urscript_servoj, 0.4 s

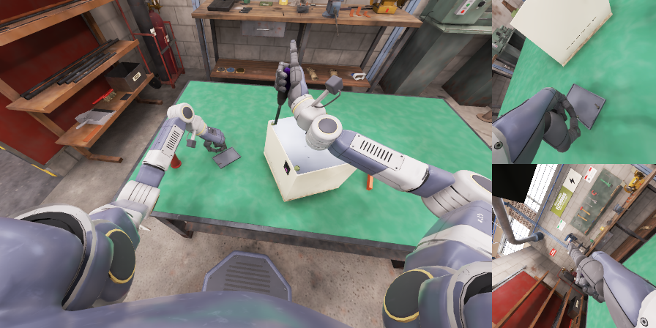R joints 40 75 -88 103 149 31 11, 588 11 1165, 35 92 16, 92 -37 14, 0, tips 65 95 80, 22 35 63, 6 31 58, -11 28 52, -28 41 70. L joints 33 48 -44 66 57 -86 -64, 566 206 799, 3 14 -99, -30 95 12, 0, tips 18 -41 106, 19 -54 107, 7 -44 69, -10 -41 62, -21 -40 56. Torso joints 530. Base. Camera 106 10 1380, 57 7 -82, 13 -99 0
servoj([0.6922, 1.3037, -1.5369, 1.7935, 2.6080, 0.5346, 0.1835]) # right
rq_move(255) # right
set_thumb([0.065, 0.095, 0.080]) # right
set_index([0.022, 0.035, 0.063]) # right
set_middle([0.006, 0.031, 0.058]) # right
set_ring([-0.011, 0.028, 0.052]) # right
set_little([-0.028, 0.041, 0.070]) # right
servoj([0.5742, 0.8344, -0.7639, 1.1603, 0.9918, -1.4979, -1.1229]) # left
rq_move(255) # left
set_thumb([0.018, -0.041, 0.106]) # left
set_index([0.019, -0.054, 0.107]) # left
set_middle([0.007, -0.044, 0.069]) # left
set_ring([-0.010, -0.041, 0.062]) # left
set_little([-0.021, -0.040, 0.056]) # left
set_torso([0.530])
set_base([0.000, 0.000, 0.0000])

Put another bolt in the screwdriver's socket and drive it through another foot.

servoj([0.6762, 1.2952, -1.5469, 1.7948, 2.6005, 0.5531, 0.1733]) # right
set_thumb([0.065, 0.096, 0.079]) # right
set_index([0.022, 0.036, 0.061]) # right
set_middle([0.006, 0.033, 0.058]) # right
set_ring([-0.011, 0.029, 0.051]) # right
set_little([-0.028, 0.041, 0.068]) # right
servoj([0.6303, 0.8522, -0.8487, 1.2574, 0.8045, -1.4458, -1.1945]) # left
set_thumb([0.018, -0.042, 0.105]) # left
set_index([0.019, -0.052, 0.106]) # left
set_middle([0.007, -0.044, 0.070]) # left
set_ring([-0.010, -0.041, 0.061]) # left
set_base([0.000, 0.000, -0.0001])
